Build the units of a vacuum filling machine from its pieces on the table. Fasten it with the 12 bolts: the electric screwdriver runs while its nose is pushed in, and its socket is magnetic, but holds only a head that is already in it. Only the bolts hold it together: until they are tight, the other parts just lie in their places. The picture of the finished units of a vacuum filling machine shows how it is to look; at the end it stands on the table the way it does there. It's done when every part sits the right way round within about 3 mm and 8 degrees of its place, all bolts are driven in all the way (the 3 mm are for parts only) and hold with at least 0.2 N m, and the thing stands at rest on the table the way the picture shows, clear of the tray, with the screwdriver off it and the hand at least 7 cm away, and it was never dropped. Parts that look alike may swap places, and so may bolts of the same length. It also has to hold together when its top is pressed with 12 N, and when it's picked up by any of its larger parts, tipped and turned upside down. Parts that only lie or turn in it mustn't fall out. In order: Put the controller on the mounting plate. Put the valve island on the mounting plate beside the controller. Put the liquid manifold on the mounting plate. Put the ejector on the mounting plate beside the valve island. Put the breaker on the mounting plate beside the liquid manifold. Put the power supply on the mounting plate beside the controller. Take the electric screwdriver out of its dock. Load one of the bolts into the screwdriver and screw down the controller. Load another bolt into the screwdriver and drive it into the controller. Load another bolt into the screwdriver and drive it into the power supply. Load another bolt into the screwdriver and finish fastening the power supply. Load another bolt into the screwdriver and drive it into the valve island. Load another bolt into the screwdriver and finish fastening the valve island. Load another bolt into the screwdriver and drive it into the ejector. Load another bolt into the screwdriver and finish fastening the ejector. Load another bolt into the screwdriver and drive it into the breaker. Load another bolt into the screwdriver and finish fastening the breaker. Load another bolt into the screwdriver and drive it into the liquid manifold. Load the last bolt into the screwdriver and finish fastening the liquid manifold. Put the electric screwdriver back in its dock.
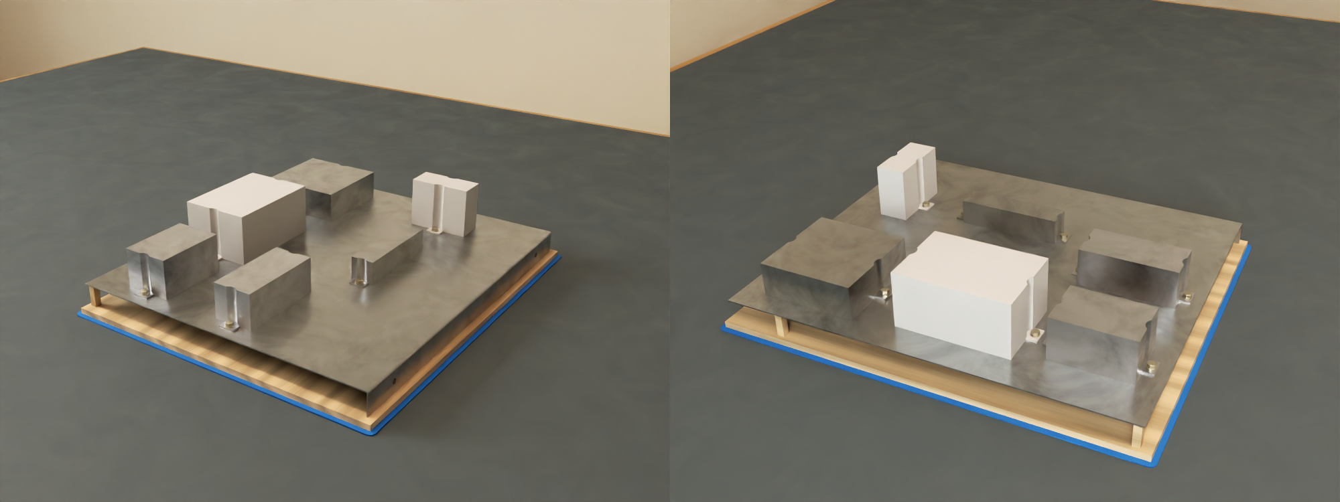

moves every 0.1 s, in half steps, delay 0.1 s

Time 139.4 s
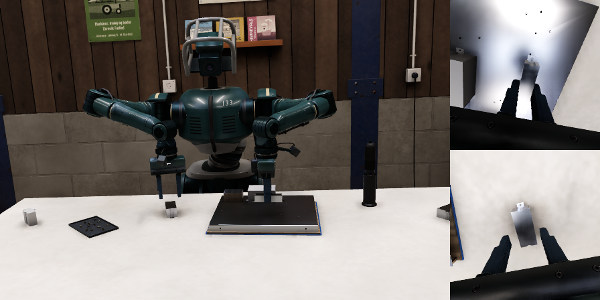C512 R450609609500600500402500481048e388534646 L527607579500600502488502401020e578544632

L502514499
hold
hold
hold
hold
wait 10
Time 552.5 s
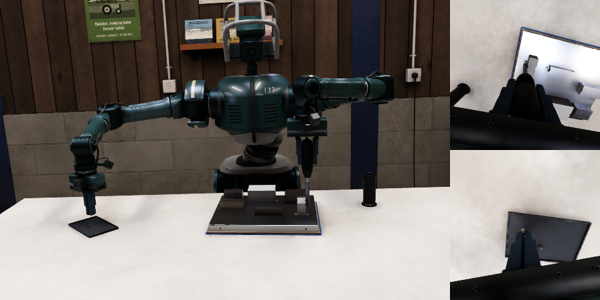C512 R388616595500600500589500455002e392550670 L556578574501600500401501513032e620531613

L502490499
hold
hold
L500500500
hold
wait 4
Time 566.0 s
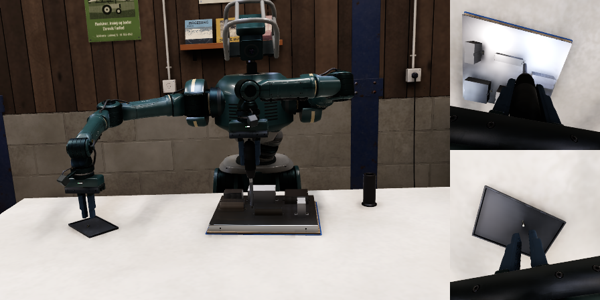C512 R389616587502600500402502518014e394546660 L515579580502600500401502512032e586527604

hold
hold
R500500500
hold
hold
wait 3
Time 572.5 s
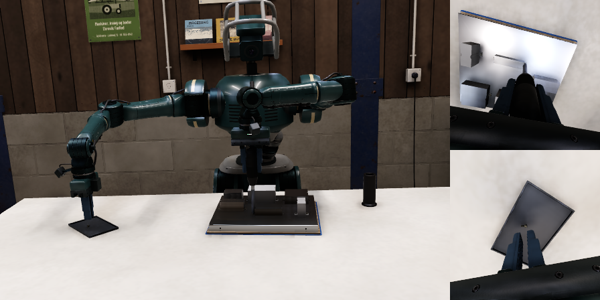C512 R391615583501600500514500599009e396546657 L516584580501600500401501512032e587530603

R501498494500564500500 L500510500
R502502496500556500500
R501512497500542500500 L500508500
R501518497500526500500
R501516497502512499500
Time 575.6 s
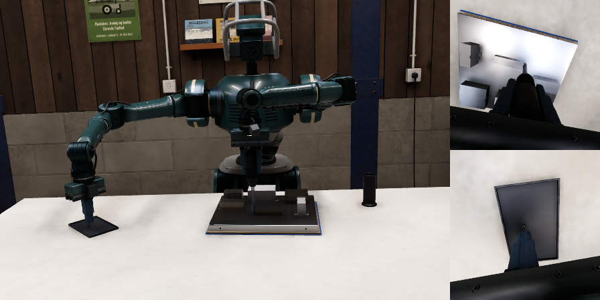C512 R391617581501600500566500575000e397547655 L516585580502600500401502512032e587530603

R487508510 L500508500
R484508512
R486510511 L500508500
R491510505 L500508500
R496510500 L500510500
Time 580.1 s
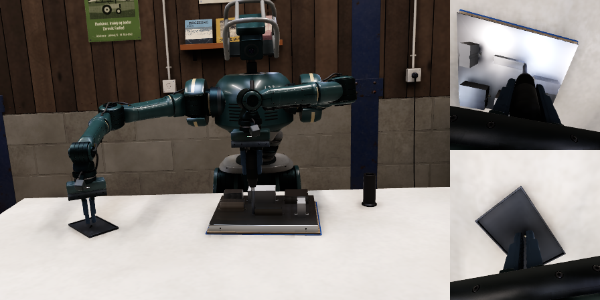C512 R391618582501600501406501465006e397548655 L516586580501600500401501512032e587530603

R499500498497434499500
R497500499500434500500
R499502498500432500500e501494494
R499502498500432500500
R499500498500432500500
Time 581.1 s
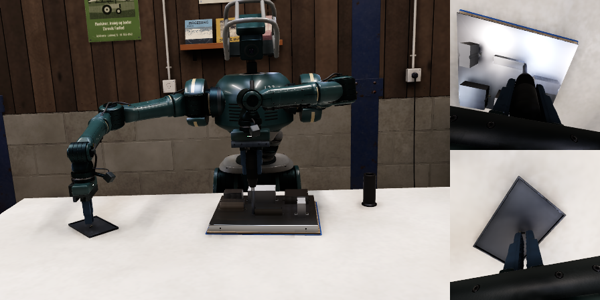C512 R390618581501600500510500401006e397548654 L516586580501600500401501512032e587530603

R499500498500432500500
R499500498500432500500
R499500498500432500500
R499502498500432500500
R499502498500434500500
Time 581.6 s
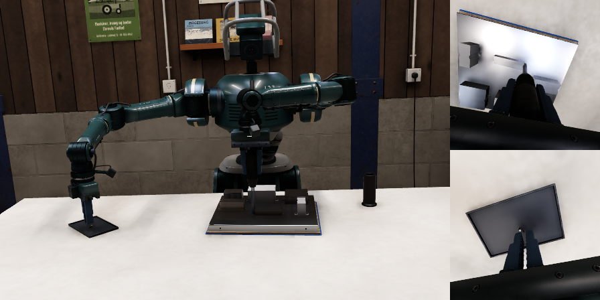C512 R390617580500600500566500425006e397548654 L516586580501600500401501512032e587530603

R499500498499438498500
R499498498499444498500
R500500500500460500500e500492500
R500502500500478500500
R500500500500490500500
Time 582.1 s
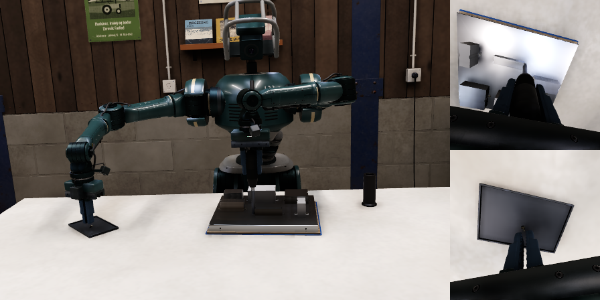C512 R390617580501600500593499464006e397548654 L516586580501600500401501512032e587530603

hold
hold
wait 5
L500506500
L500502500
L500496500
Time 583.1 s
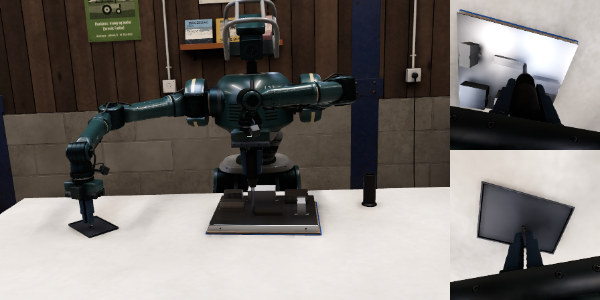C512 R390617580501600500594499466006e397548654 L516586580501600500401501512032e587530603

L500488500
L500478500
R500500500 L498464501
L497462502
L493466500
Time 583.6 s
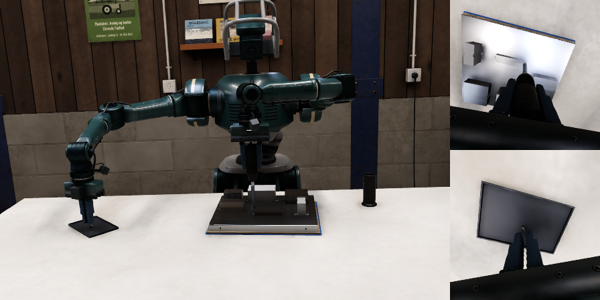C512 R390617580501600500594499466006e397548654 L516581580502600500401502512032e587528603

L494472499
L497482499
L500492500
hold
hold
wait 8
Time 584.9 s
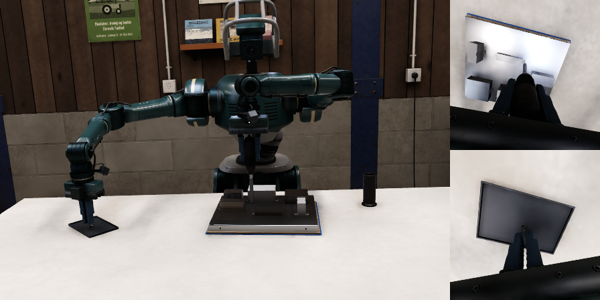C512 R390618580501600500594499466006e397548654 L515576580502600500401502512032e586525604

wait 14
R500504500
R499508498
R499512498499502503500
R499516498
R499518498
R498514497
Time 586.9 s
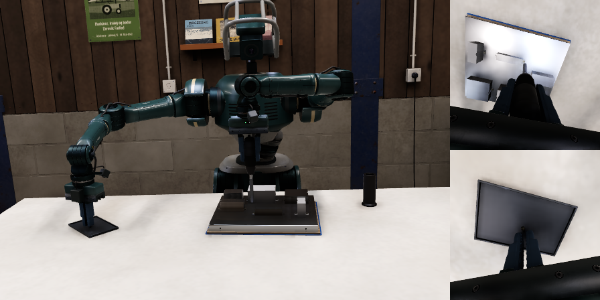C512 R390620580500600500594500465006e398548653 L515576580502600500401502512032e586525604

R499510498
R498506501
R501504502
hold
R500504500500500500494
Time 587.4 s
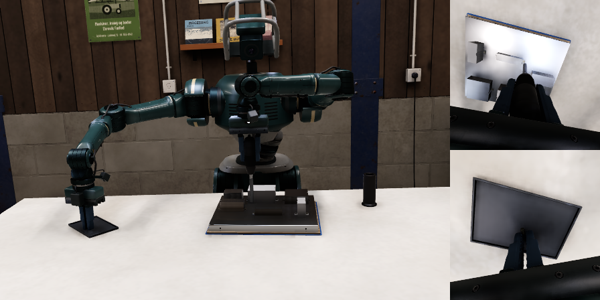C512 R390622579499600500594500465006e398549652 L515576580502600500401502512032e586525604

hold
hold
hold
hold
hold
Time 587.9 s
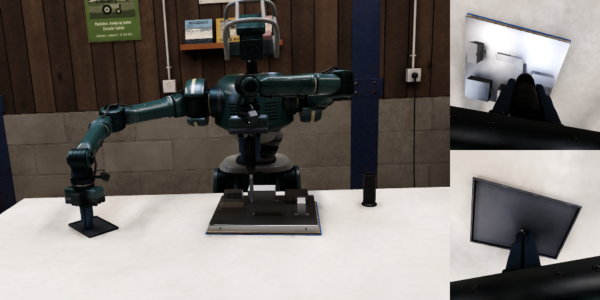C512 R390622579499600500594500465002e398549652 L515576580501600500401501512032e586525604

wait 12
R499500503 L497494502
R501490502 L491484508
R511476503502504496500 L481470519500498500500
R528464507504508491500 L469454533500496500500
R551464511506514482500 L458444542500494500500
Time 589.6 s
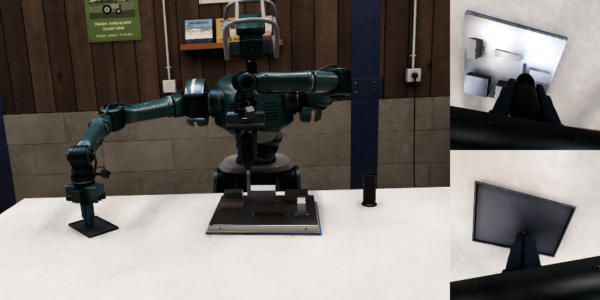C512 R391619580501600501593499464002e398549653 L513572582502600500401502511032e584524604

R576470517508520474500 L454442547500494500500
R594478519511526468500 L452444548500494500500
R601480522513528464500 L452446551501494502500
R600480521514528466500 L453448553501494502500
R600482521516528464500 L457448548498494501500
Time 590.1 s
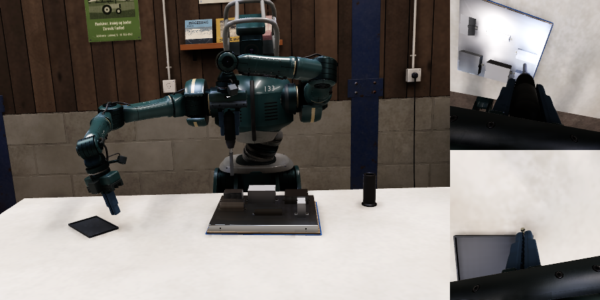C512 R413612584527596506581480444002e396548656 L500557595501600501400501506032e574516607

R600482521518526465500 L467460537
R597480520520526464500e499502503 L479484523500498500500
R596480518521524466500 L488502512
R598478517524524466500 L496506505
R599480519524522466500 L499504503
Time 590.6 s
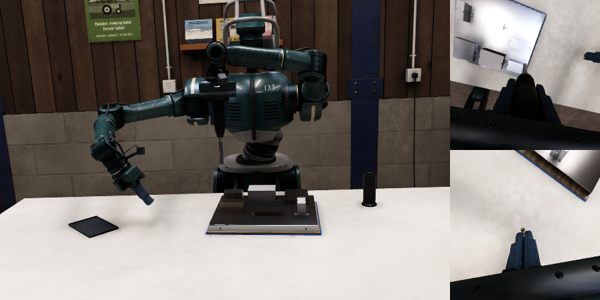C512 R436608589555583511559471425002e396549657 L494551602501600500400501503032e567511610

R598478522524522466500 L500500500500498500500
R596476526527520467500
R594474527529518468500e501508497
R596476526529516468500 Le500498504
R596476523530516469500
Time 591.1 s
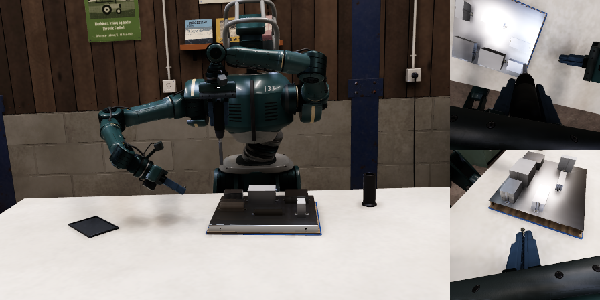C512 R464602596581557516533479408002e396552657 L494552603501600500400501502032e567511610

R594478522530514469500
R591480521530512469500
R579480517525508475500
R563484515516506483500
R541492510508504490500
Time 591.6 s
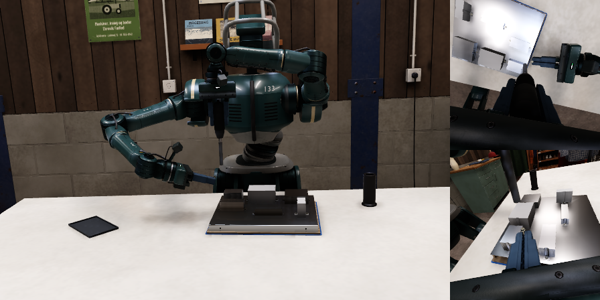C512 R488596601594530519520497402002e399557653 L494552603501600500400501502032e567511610

R522498505
R508500502502500499500
R503500501
hold
hold
hold
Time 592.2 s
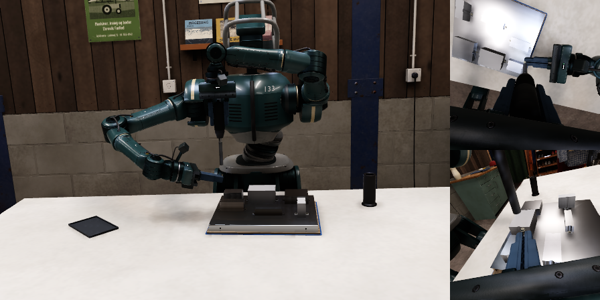C512 R492596603595527518519499402002e400559652 L494552603501600500400501502032e567511610

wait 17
R500498500500494500500
R502494499500486500500
R502490499500472500500
R502484499500454500500
R502480499500446500500
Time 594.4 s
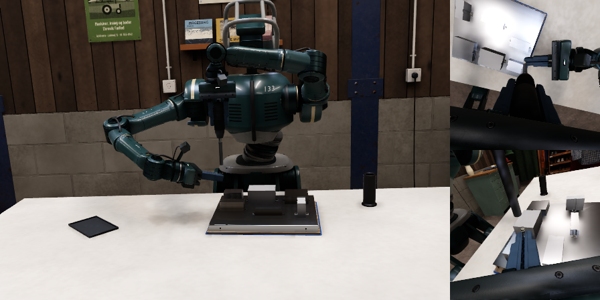C512 R492594602591527532534499406002e402560648 L493552603501600500400501502032e567511610

R502478499500444500500e563492423
R500478500500454500500
R500482500498472501500
R500488500498488501500
R500490500
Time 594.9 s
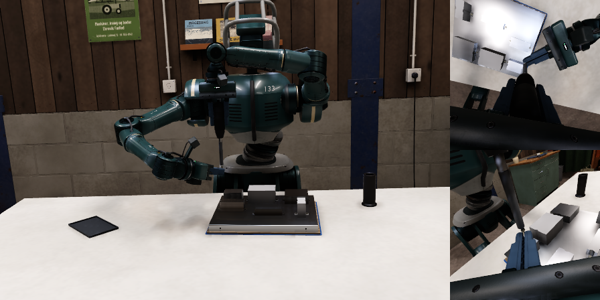C512 R493589602572527564567499425002e416558631 L494552603501600500400501502032e567511610

R500494500502504499500
R499496503502510499500
R498498501500512500500
R498498501500514500500
R499498498502510499500
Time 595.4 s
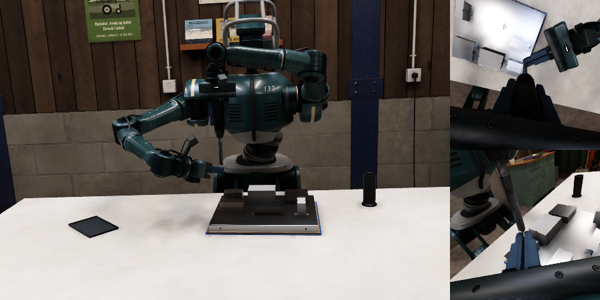C512 R492588602576527560562499422002e414558633 L493551603501600500400501502032e567511610

hold
R499498498500498500500
R500498500500492500500
R500500500500488500500
R500498500500488500500
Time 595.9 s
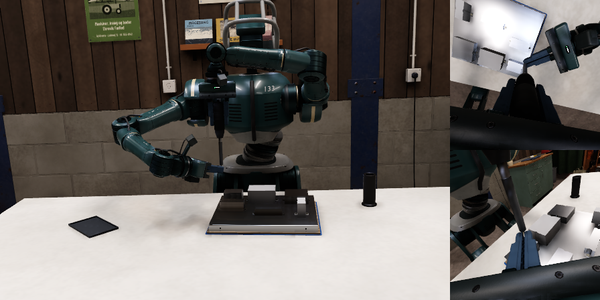C512 R492588602575526560563499422002e413558634 L493552603501600500400501502032e567511610

R500498500500490500500
hold
R500500500500496500500
R500500500
hold
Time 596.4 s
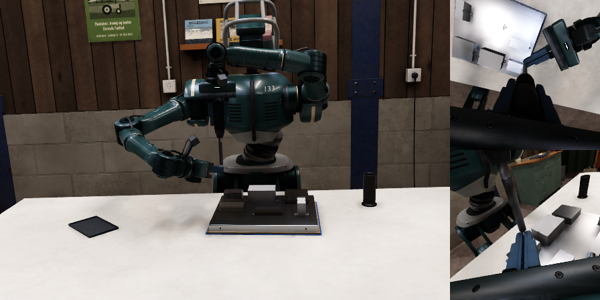C512 R492587602571527565568499426001e416558631 L494552603501600500400501502032e567511610

hold
hold
hold
hold
hold
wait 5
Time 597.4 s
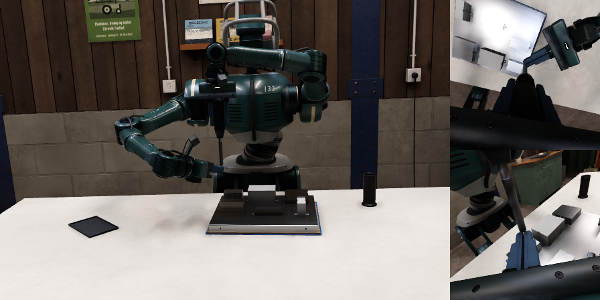C512 R492587602571527565568499426001e416558631 L494552603501600500400501502032e567511610

hold
hold
R500500500500500500514
R500500500500500500507
hold
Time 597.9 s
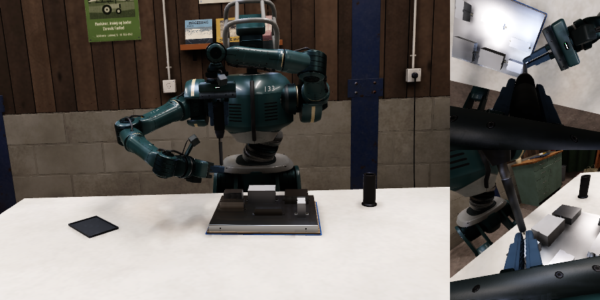C512 R492587602571527565568499426005e416558631 L494552603501600500400501502032e567511610

hold
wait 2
R497500499 L500496500
R491500494 L503488501
R481500484498500501500 L513488494500502500500
R467496473 L532496483
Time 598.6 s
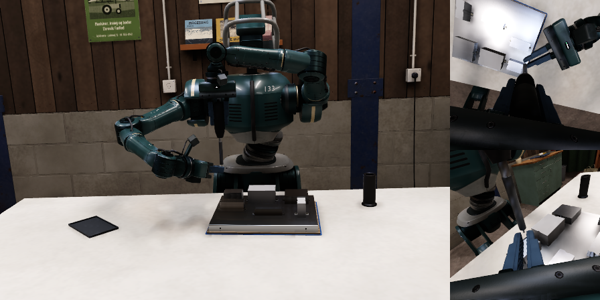C512 R491588601571527565568500426008e417558631 L494551603501600500400501502032e567510610

R457490472493500507505 L550510471500504500500
R447484483483500518500 L564526463500504500500
R440478495473500528509e464444522 L572536460500504500500
R435472505466500540500 L577538457500504500500e574526490
R432466512462500545509 L579538456500506500500
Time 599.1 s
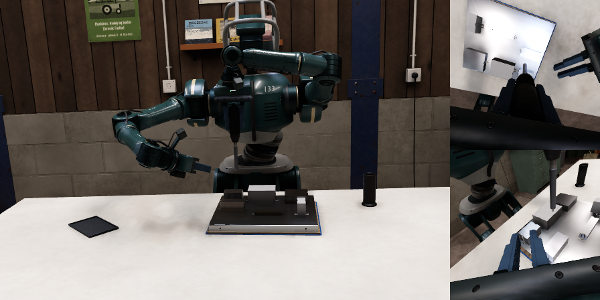C512 R479584596567542561568499426021e413551632 L507555595501600500400501505032e580515607

R432462516457500545500 L575538458500506500500
R431466517458500547509 L574544459502504499500
R428462514458500547500 L574538457502504499500
R428458514458500547508 L571538456499504498500
R430456513458500547500 L567542461499504498500
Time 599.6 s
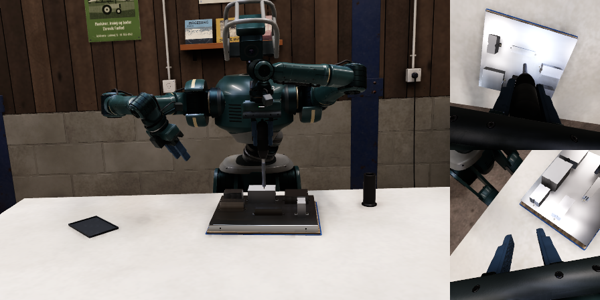C512 R461574600540584536568500426038e402535646 L527566583501600500401501510032e598522606

R432458512462500545508 L552542470500504500500
R437460513466500540500 L532540480e526516505
R451466512472498531500 L515532491
R469478507482498520500 L505518497
R487490501492500510500 L500508500
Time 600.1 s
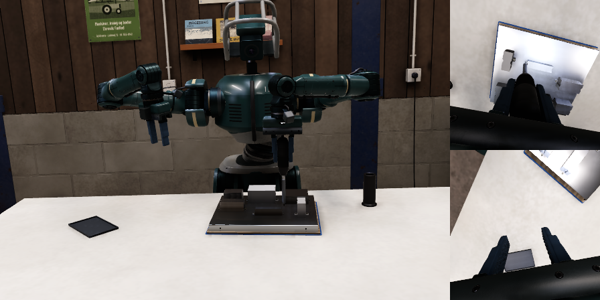C512 R444563604504600504568500426054e396529658 L539577576501600500401501512032e607528608

R496496500
hold
L500498500
hold
hold
hold
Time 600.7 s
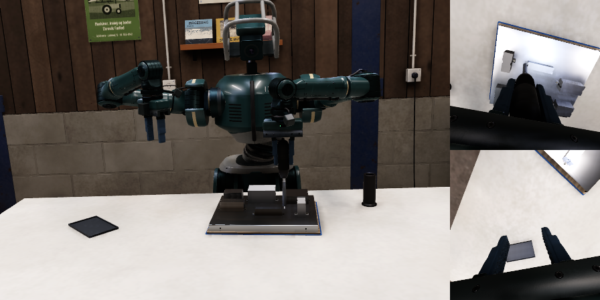C512 R443562604500600500568500426054e396529659 L539579576501600500401501512032e607529608

hold
hold
hold
hold
hold
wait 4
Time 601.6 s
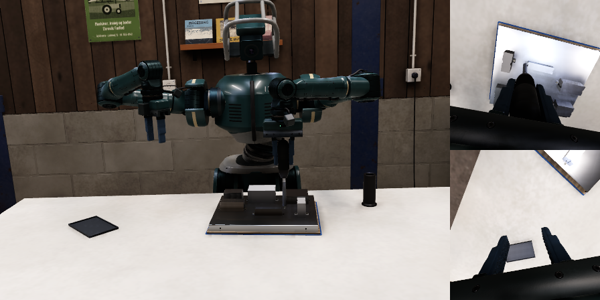C512 R443562604500600500568500426054e396529659 L539579576501600500401501512032e607529608

hold
hold
hold
hold
hold
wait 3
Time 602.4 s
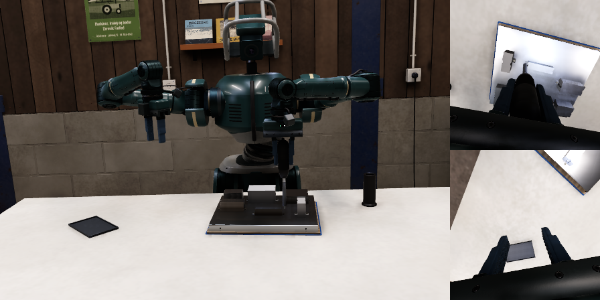C512 R443562604500600500568500426054e396529659 L539579576501600500401501512032e607529608

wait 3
L500500500
L498504501
L498508504
L498510504
L498508501
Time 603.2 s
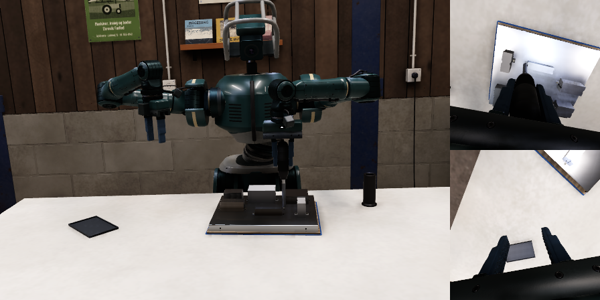C512 R443562604500600500568500426054e396529659 L539580576501600500401501512032e607529607

L498508501
L498508501
L498508501
L500506500
L500506500
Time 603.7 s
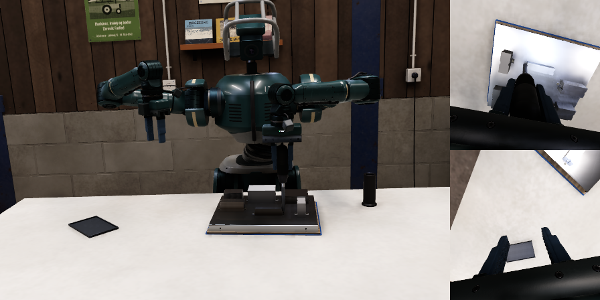C512 R443562604500600500568500426054e396529659 L539583577501600500401501512032e607531607

L500506500
L500508500
L500508500
R500500500 L500506500
L500510500
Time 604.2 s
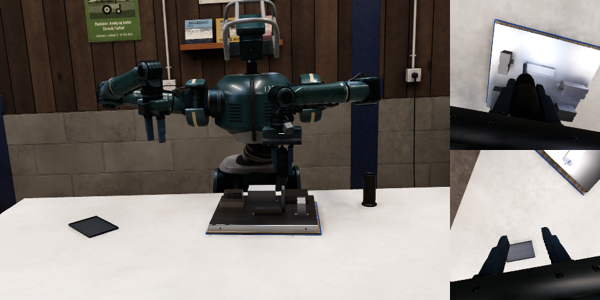C512 R443562604500600500568500426054e396529659 L539584577501600500401501512032e607532607

L502512499
hold
hold
hold
hold
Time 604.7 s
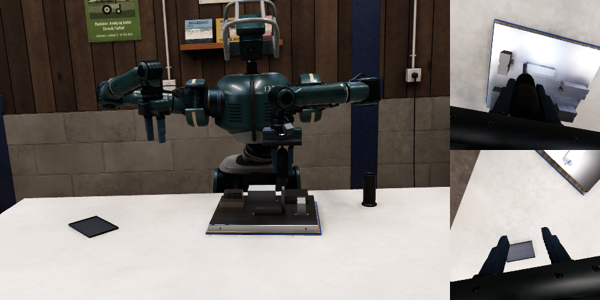C512 R443562604500600500568500426054e396529659 L539585577501600500401501512032e607532607

hold
hold
hold
hold
hold
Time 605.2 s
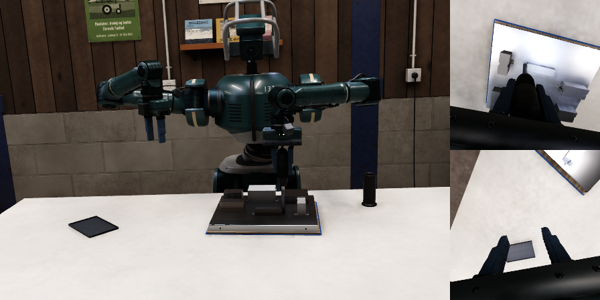C512 R443562604500600500568500426054e396529659 L539585577501600500401501512032e607532607

hold
hold
hold
L500508500
hold
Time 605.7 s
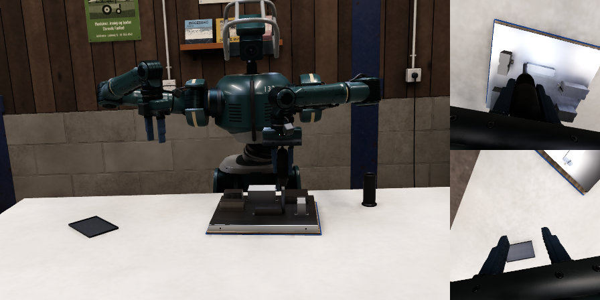C512 R443562604500600500568500426054e396529659 L539585577501600500401501512032e607532607

hold
L501510502
hold
hold
hold
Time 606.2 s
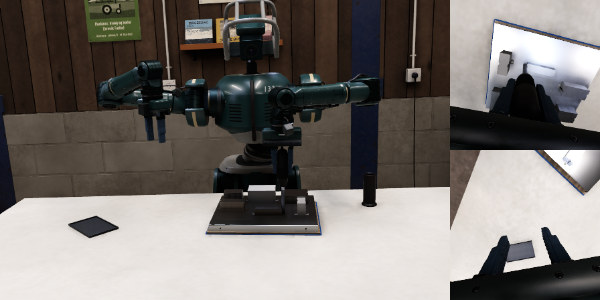C512 R443562604500600500568500426054e396529659 L539585577501600500401501512032e607532607

hold
hold
hold
L500510500
hold
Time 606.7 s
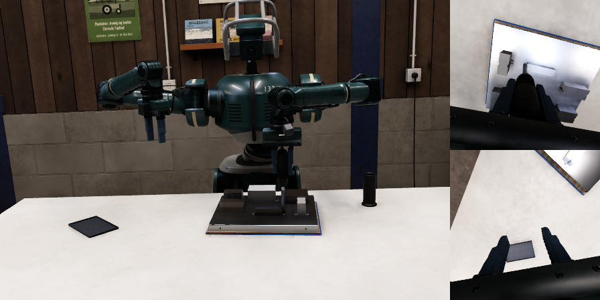C512 R443562604500600500568500426054e396529659 L539585577501600500401501512032e607532607

hold
hold
L503508501
hold
hold
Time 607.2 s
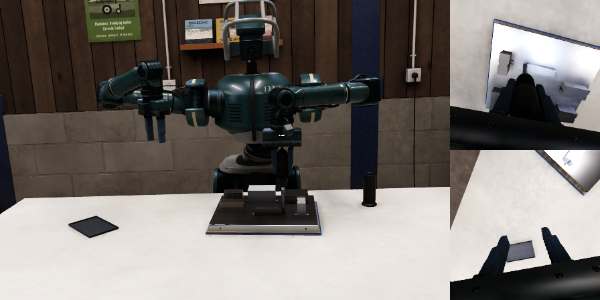C512 R443562604500600500568500426054e396529659 L539586577501600500401501512032e607532607

hold
hold
hold
hold
hold
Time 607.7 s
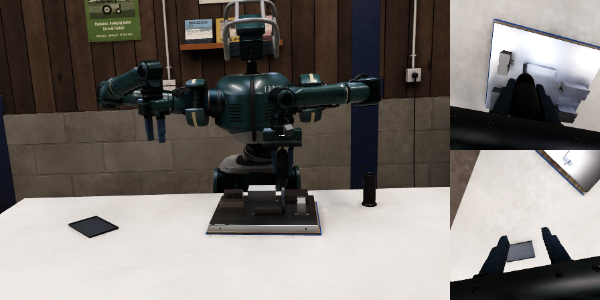C512 R443562604500600500568500426054e396529659 L539586577500600500401500512032e607532607

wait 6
L501504502
L501500502
L501492502
L501484502
L504470502
L504462500
